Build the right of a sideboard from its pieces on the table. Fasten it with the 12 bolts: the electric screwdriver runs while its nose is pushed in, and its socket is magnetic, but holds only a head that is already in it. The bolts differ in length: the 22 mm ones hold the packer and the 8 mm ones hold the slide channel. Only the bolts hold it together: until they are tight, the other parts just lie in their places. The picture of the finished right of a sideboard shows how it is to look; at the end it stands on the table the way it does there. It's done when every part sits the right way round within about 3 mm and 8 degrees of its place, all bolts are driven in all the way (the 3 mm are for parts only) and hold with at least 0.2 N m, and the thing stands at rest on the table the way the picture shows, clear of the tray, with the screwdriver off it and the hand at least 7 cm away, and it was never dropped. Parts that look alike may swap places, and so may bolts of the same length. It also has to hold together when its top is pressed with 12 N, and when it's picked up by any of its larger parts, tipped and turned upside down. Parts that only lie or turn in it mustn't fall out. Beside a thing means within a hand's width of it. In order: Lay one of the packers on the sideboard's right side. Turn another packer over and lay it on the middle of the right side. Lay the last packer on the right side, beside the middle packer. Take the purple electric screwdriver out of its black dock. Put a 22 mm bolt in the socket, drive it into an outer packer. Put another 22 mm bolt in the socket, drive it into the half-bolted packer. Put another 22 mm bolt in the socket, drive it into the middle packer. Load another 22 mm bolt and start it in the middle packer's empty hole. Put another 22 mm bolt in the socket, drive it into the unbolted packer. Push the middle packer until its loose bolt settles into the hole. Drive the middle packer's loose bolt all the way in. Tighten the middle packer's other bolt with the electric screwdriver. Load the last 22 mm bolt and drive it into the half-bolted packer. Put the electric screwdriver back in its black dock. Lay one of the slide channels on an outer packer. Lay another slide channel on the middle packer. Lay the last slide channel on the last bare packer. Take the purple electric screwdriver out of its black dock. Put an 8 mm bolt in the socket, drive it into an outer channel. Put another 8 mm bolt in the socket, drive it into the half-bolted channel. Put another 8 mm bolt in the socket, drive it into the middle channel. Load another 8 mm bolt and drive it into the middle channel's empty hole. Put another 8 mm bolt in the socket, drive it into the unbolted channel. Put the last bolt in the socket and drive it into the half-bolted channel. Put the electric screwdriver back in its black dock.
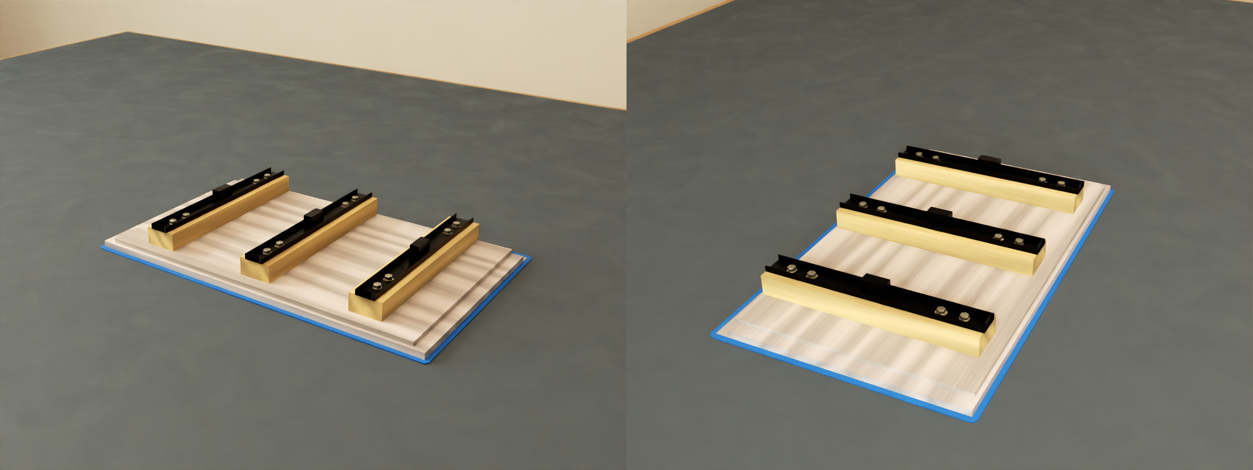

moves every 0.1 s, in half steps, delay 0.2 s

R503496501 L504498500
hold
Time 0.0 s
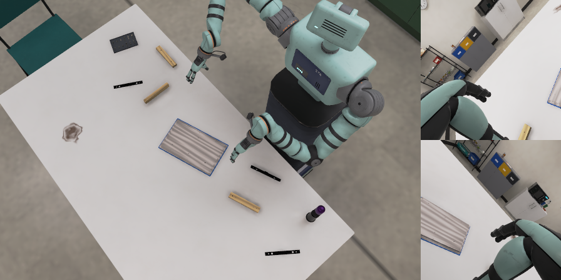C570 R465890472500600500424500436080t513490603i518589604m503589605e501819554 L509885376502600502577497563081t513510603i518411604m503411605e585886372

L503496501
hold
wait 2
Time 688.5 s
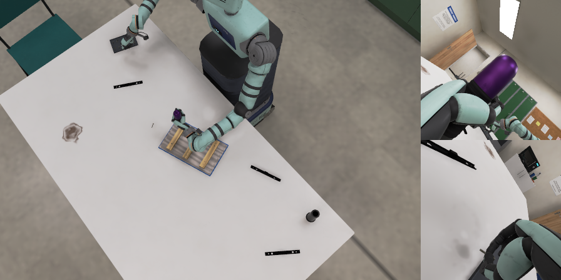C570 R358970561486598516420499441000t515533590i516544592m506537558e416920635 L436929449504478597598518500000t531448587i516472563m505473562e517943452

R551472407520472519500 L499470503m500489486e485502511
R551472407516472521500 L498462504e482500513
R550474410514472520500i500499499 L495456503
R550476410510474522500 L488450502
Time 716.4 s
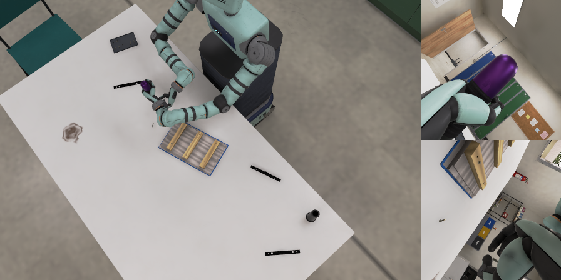C570 R409944462407534487514500401002t515529590i515550592m505537562e409929553 L406894471515475596599507487000t531448587i516472563m505473562e491928454

Li501490478m499489486
hold
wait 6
Lm500489486
hold
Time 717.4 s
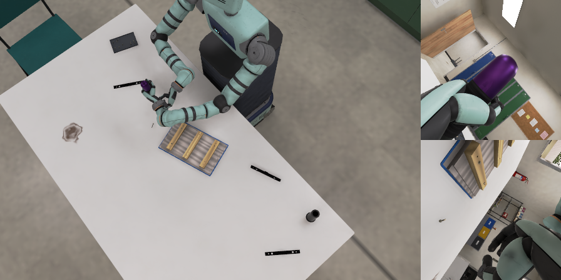C570 R409944462407534487514500401002t515529590i515550592m505537562e409929553 L406894470515475596599507487000t531448587i516472563m504473562e491928454

hold
hold
hold
hold
Lm501489486
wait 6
Lm500489486
hold
hold
Lm499489486
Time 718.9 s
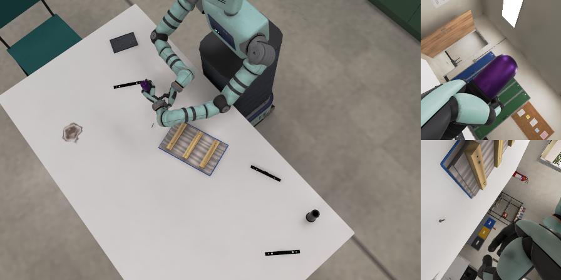C570 R409944462407534487514500401002t515529590i515550592m505537562e409929553 L406894470515475596599507487000t531448587i516472563m505473562e491928454

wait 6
Lm500489486
hold
hold
hold
hold
Lm501489486
hold
hold
hold
hold
hold
Lm500489486
hold
hold
hold
hold
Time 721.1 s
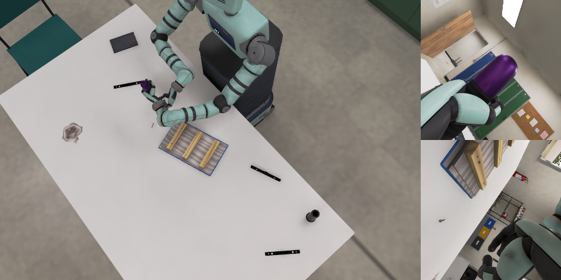C570 R409944462407534487514500401002t515529590i515550592m505537562e409929553 L406894470515475596599507487000t531448587i516472563m505473562e491928454

Lm499489486
hold
hold
hold
hold
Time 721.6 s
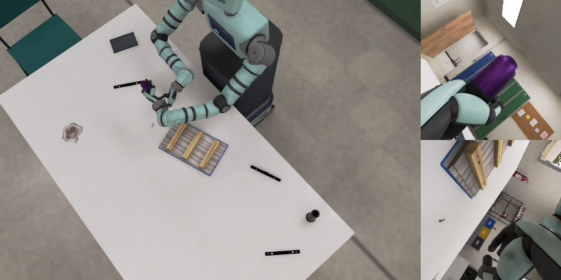C570 R409944462407534487514500401002t515529590i515550592m505537562e409929553 L406894470515475596599507487000t531448587i516472563m504473562e491928454

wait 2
Lm500489486
R504496502 L504494502
R512494505 L503486501
R526490509t500499501i500501500e508504493 L506478499
R535488517499502498500 L532490484497498502500
R540488530499504494500 L559510467496496505500
R527488556496510484500 L575522458496496505500m501489486
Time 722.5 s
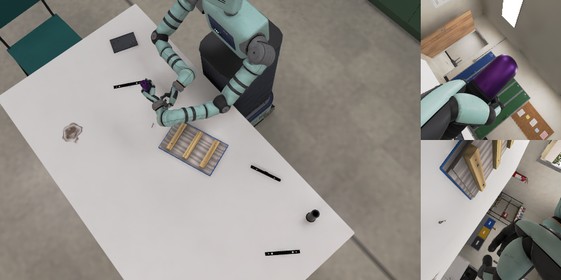C570 R413943464407534487514500401003t515528590i515551592m505537562e411931553 L407892470515475596599507487000t531448587i516472563m504473562e493928453

R505488582494516473500e509538557 L581528456496496505500
R488490589493516472500 L580532459496496505500
R477490582493516472500 L579532457496496505500
R460488564493518472500 L580534455496498505500
